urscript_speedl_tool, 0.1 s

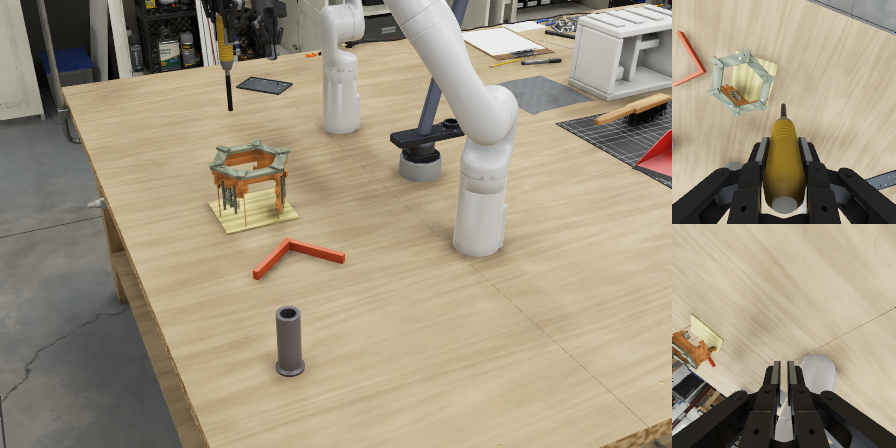R -175 636 1978, 13 85 -51, 44 42 80, 7. L -233 456 1548, 0 100 1, -67 0 75, 30. Camera 827, 0 51 86, 100 0 0

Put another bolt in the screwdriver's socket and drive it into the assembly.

speedl(in_tool([0.076, 0.145, -0.051, -0.07, 0.23, 1.04]), a=5) # right
rq_move(230) # right
speedl(in_tool([0.000, 0.000, 0.000, 0.00, 0.00, 0.00]), a=5) # left
rq_move(255) # left
